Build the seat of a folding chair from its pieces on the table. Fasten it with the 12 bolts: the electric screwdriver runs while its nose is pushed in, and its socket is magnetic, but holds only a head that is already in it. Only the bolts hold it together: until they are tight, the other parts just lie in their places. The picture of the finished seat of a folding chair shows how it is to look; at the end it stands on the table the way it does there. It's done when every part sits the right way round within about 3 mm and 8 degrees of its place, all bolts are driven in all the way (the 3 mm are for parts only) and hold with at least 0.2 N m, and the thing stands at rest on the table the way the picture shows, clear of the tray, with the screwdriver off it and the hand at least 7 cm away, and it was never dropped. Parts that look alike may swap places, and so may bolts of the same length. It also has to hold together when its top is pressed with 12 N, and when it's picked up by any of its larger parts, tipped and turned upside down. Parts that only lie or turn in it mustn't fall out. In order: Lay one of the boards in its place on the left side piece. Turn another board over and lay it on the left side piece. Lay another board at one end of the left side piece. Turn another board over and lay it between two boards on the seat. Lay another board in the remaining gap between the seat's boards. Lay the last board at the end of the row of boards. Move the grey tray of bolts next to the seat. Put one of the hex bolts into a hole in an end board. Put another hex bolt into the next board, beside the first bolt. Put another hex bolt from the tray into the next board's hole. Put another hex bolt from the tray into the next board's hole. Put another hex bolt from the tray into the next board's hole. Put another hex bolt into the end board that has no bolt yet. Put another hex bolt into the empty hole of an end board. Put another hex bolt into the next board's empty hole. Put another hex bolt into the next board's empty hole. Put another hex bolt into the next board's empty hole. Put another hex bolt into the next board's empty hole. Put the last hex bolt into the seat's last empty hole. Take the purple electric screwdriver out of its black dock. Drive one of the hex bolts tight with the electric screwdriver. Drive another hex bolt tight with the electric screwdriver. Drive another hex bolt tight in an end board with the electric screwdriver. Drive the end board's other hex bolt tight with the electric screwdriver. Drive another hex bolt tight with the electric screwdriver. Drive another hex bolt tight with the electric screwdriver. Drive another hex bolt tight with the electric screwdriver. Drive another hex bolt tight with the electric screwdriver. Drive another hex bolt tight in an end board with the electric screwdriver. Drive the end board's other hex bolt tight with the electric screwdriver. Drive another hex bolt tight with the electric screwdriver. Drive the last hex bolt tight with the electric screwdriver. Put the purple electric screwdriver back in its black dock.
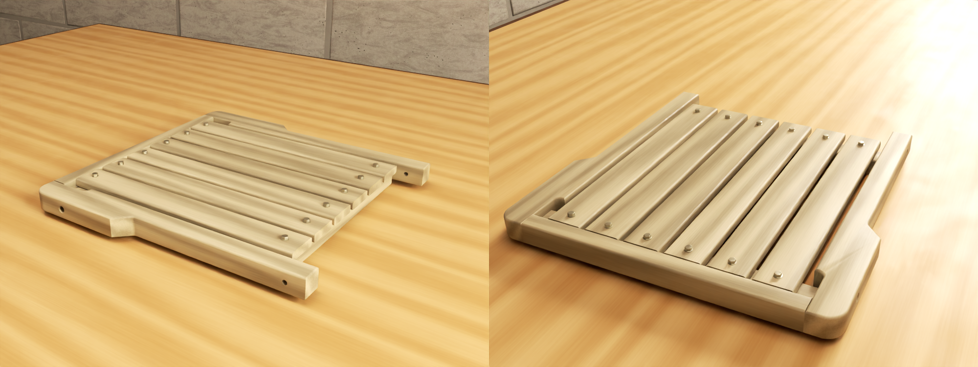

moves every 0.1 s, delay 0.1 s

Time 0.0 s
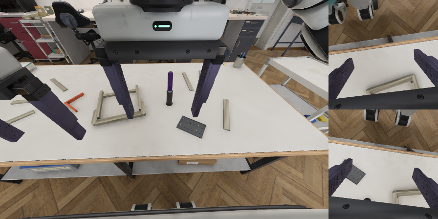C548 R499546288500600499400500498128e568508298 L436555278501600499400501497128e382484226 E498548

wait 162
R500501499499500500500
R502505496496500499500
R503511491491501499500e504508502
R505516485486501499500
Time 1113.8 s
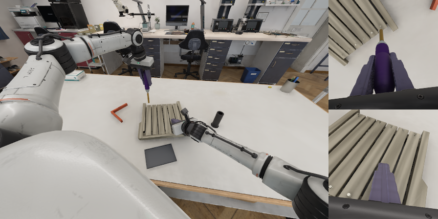C542 R514627364469557576593501537000e573563254 L473587405511597521408502540030e420525332 E538542

hold
hold
hold
hold
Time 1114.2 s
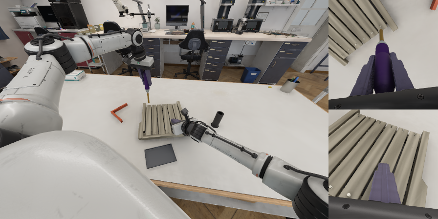C542 R514627364469557576593501537000e573563254 L473587405511597521408502540030e420525332 E538542

hold
hold
hold
R502507499
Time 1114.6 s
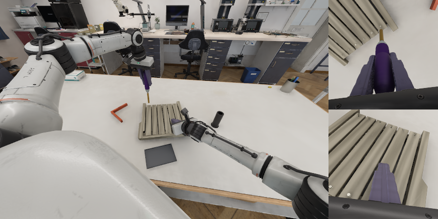C542 R514627364469557576593501537000e573563254 L473587405511597521408502540030e420525332 E538542

hold
R502508499 L500504498
L499508495
L498510495
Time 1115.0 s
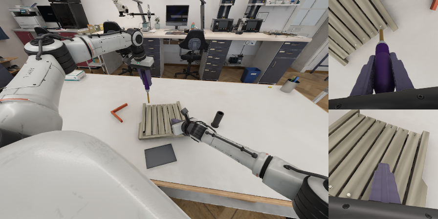C542 R514627364469557576593501537000e573563254 L473588405511597521408502540030e420526332 E538542

L498508497
L499505499
L500504500
L501503500
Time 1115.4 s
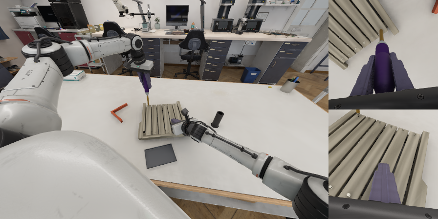C542 R514627364469557576593501537000e573563254 L473591403511597521408502540030e418527331 E538542

L501502501
L500502501
L500503500
L500503500
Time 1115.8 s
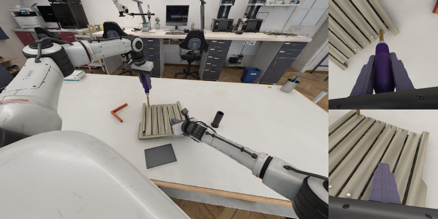C542 R514627364469557576593501537000e573563254 L473592403511597521408502540030e418528331 E538542

L500504500
L500505500
L500506501
L500507501
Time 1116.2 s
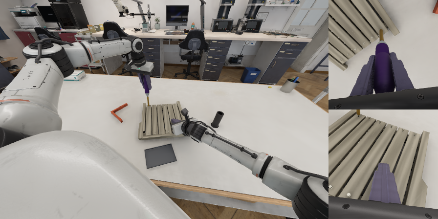C542 R514627364469557576593501537000e573563254 L473593403511597521408501540030e418528332 E538542

L500508500
L500508500
L500508500
hold
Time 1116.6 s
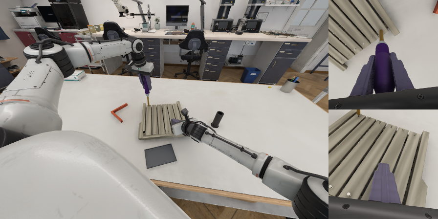C542 R514627364469557576593501537000e573563255 L473594403510597521408501540030e418528332 E538542

hold
hold
R501509499 L500508501
hold
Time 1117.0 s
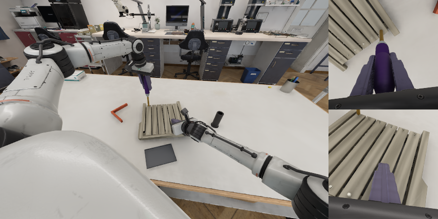C542 R514627364469557576593501537000e573563255 L473594403510597521408501540030e418528332 E538542

R502509500
hold
L500506500
hold
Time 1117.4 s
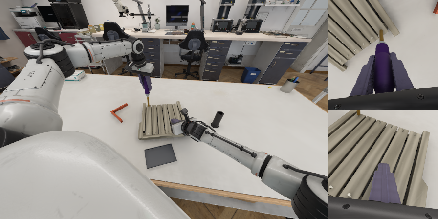C542 R513627364469557576593501537000e573563255 L473594404510597521408501540030e418528332 E538542

R502509499 L500507501
hold
hold
L500507500
